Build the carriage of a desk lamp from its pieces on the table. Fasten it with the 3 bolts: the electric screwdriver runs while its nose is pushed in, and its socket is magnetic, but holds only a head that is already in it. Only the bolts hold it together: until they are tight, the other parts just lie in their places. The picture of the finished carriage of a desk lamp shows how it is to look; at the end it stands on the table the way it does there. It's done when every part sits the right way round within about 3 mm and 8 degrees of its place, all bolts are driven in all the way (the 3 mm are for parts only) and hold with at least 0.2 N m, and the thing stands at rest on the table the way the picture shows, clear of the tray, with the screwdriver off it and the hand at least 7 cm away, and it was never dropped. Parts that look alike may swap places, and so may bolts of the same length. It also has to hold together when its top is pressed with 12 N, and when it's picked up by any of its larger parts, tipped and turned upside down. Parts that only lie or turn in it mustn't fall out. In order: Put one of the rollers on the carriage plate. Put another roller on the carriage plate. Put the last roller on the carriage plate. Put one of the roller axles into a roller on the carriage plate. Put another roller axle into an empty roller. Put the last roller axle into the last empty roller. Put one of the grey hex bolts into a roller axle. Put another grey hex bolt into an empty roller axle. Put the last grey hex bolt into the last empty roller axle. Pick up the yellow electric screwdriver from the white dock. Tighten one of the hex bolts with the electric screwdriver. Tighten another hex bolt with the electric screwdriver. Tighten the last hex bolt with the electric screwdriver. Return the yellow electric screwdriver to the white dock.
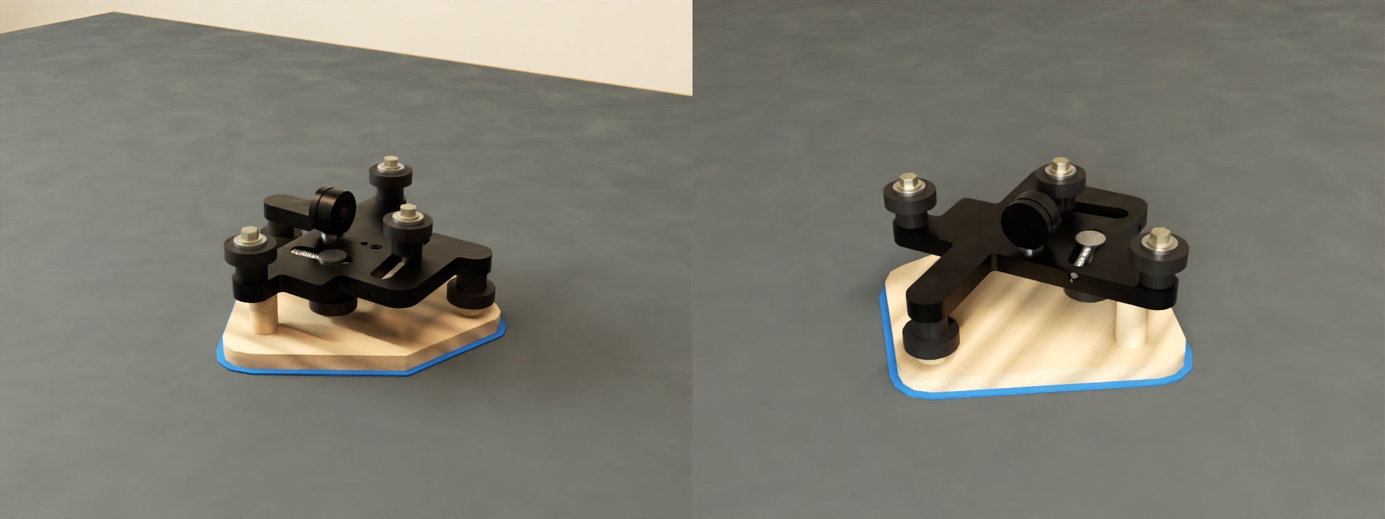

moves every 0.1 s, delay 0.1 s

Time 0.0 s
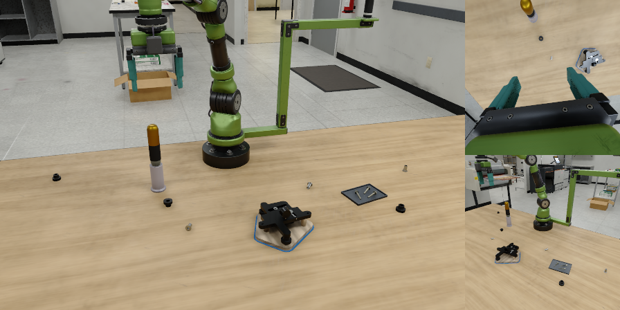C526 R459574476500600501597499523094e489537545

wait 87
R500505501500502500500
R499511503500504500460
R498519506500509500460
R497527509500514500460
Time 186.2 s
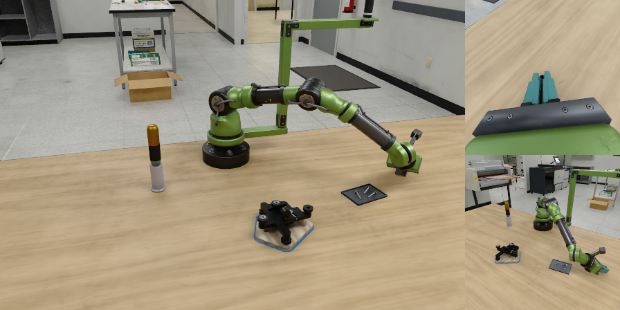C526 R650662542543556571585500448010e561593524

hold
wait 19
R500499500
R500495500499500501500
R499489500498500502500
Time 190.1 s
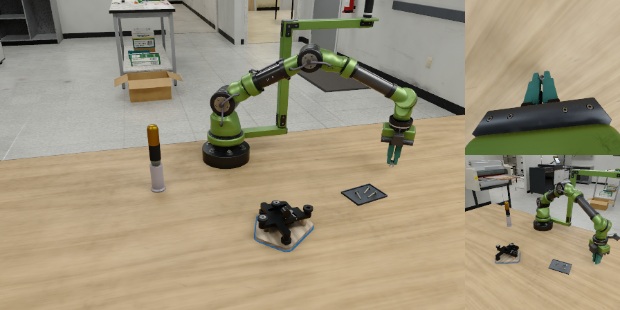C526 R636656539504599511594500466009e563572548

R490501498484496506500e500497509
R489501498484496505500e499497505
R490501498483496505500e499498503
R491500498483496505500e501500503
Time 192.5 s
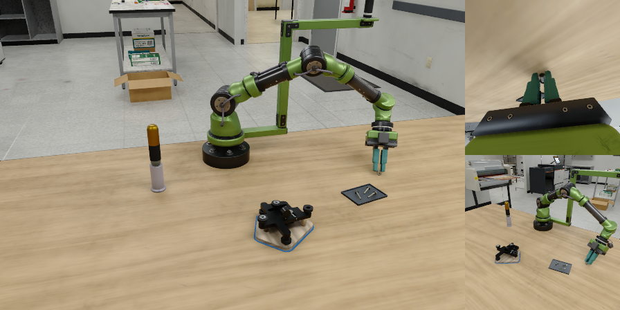C526 R626664537490586450598500480020e565575553

hold
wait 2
R500500500502500500500
R500500499505500499500
R500499499508500498500
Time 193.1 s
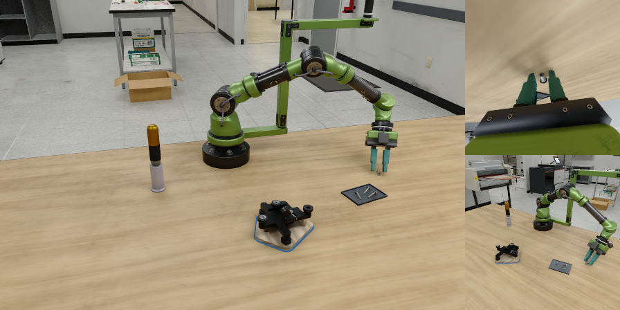C526 R626664537490586451598500480026e565576551

R500499500512500497500
R499499499515500497500
R499499499517500497500
R500499499519500496500
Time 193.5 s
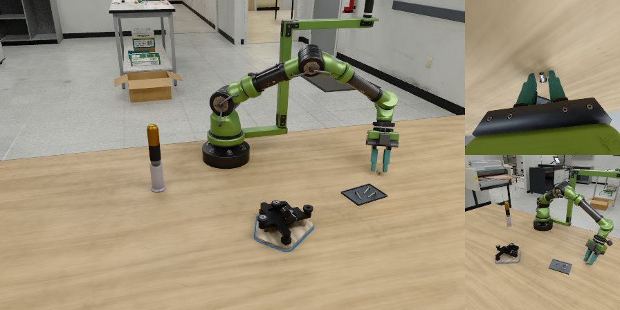C526 R626663536493594466598500480026e562573544

R500499499519500496500
R500499498518499496500
R500500498518499497500
R499500499519500497500e487512470
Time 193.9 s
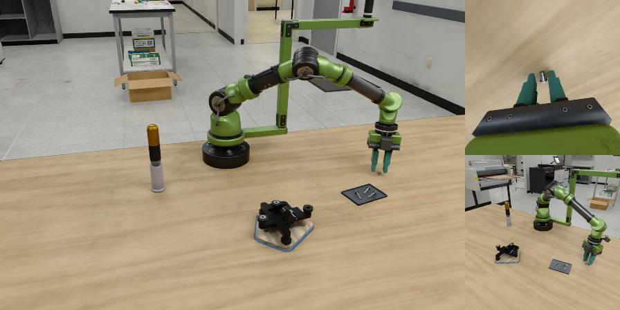C526 R626663536499600494598500480026e556573531

R499500500519500496500
R500499499519500496500
R500499499518500496500
R500499499518501497500
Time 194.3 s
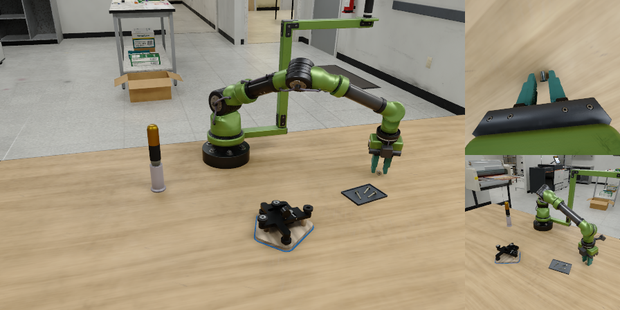C526 R625663536505597523598500480026e550578519

R500499499519500497500
R500499499519500496500
R500499499518500496500
R500499499518500496500
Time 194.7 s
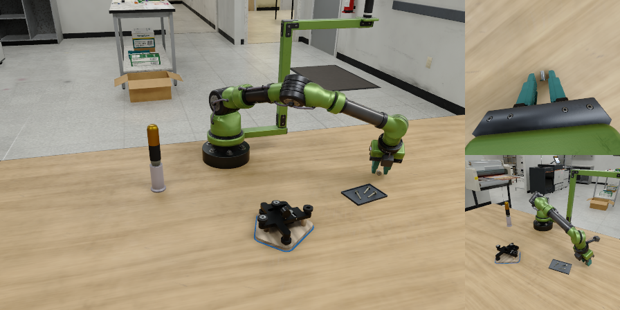C526 R625662535510586550598500480026e546587510

R500499499518500496500
R500499499518500497500
R500499500516500497500e496527491
R499500499513500497500
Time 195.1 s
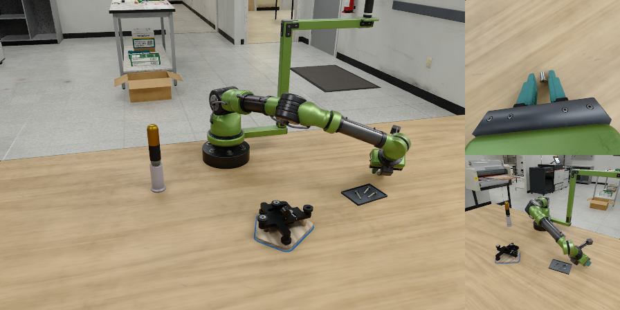C526 R625661535514568571598500480026e544598504

R499500499510500498500
R500499500507500499500
R500500500504500499500
hold
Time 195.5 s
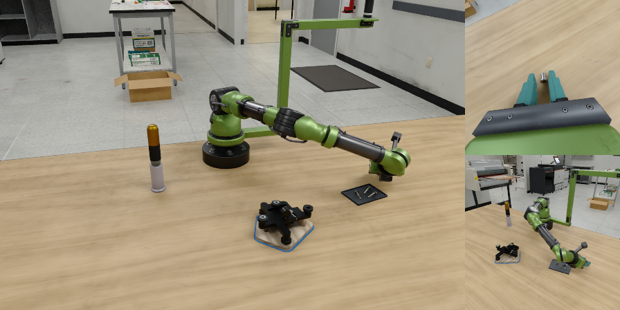C526 R625661535517556581598500480026e543606503

hold
hold
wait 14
R500501501
R501502502
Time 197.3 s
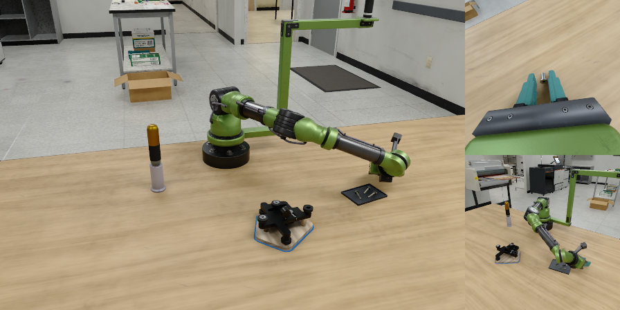C526 R625661535517554582598500480026e543607502

R501503502
R500504501
R500504501
R500505500
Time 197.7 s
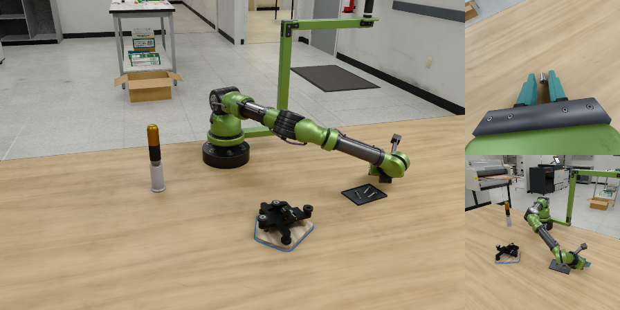C526 R625662535517554582598500480026e543608503

R500505500
R500500500500500500500
hold
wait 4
R500500500500500500474
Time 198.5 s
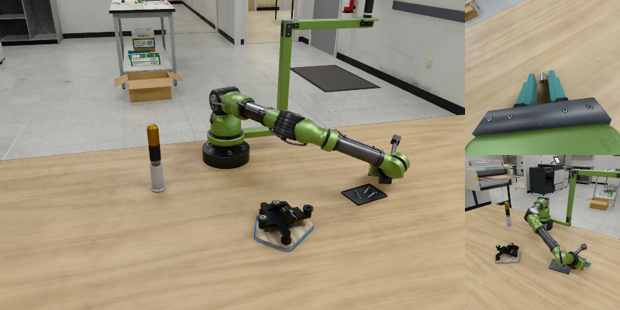C526 R625663535517554582598500480026e543608503

R500500500499500500500
hold
hold
hold
hold
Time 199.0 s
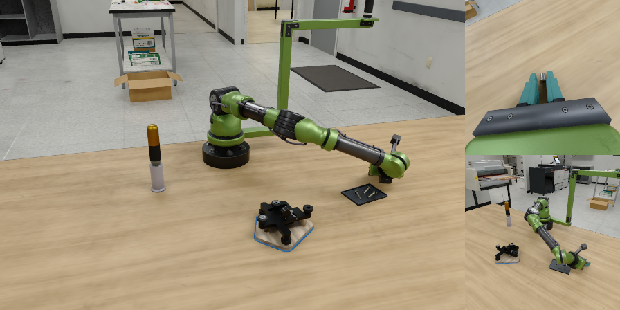C526 R625663535517555582598500480016e543608503

hold
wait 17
R500499500
R500494500
R498488498499501501500
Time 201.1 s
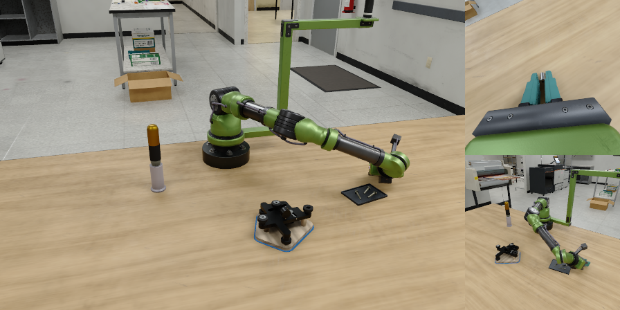C526 R625663535517555582598500480015e543608503

R494481493497503501500
R487478485494506501500
R478478476489509503500
R471480469486511505500
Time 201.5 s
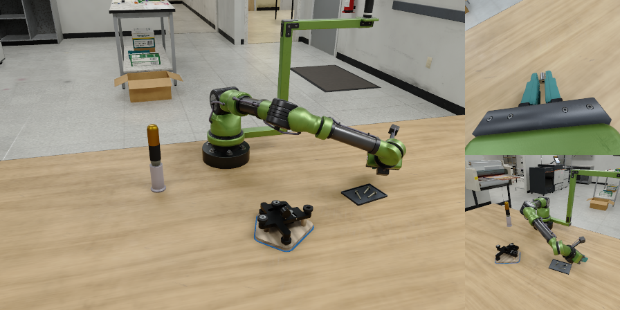C526 R621654531521561576596500473015e537599500

R468482466485513507500e461455498
R467483465484514508500
R465484464483515509500
R463487464483515510500
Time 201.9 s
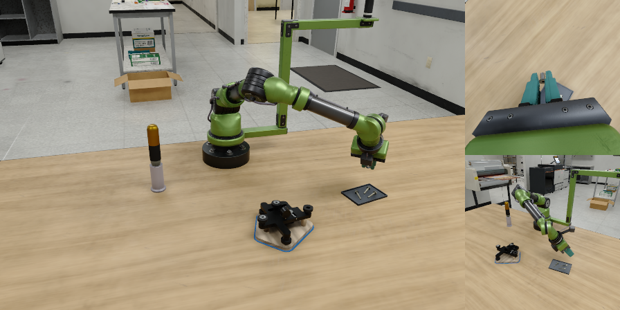C526 R607646515528580554589501453015e520579499

R462489464483516512500
R462491464483517513500e485465525
R462494464484517515500
R462497464485517516500
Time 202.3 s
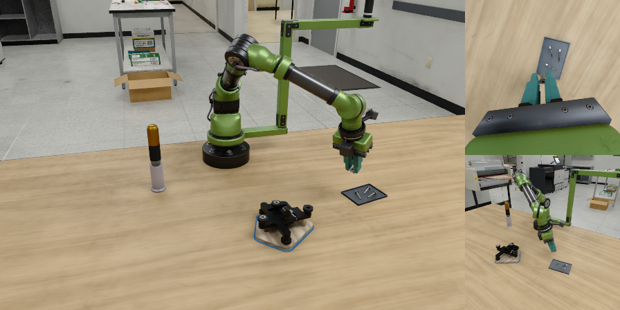C526 R590642499521595524573501432015e510560510

R464499465486517517500
R465501466487517518500
R465502466488517519500
R465502465489517519500e514504500
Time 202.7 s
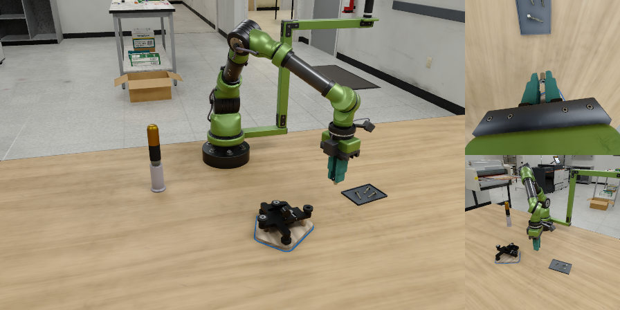C526 R575641485502600503555501417015e512552518

R467502467491516519500
R470503470493514518500
R476503475495511515500
R481503481496508511500
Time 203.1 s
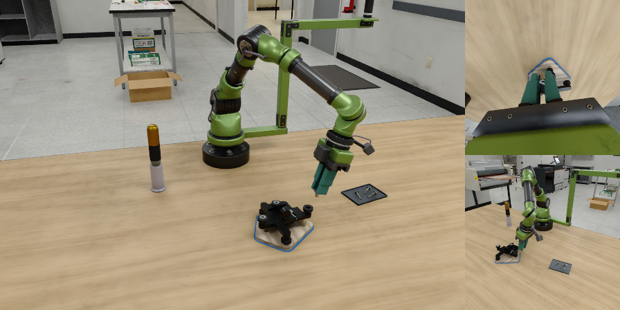C526 R559642469470595492531502405015e519555517

R487502488498505507500
R493501493499503504500
hold
hold
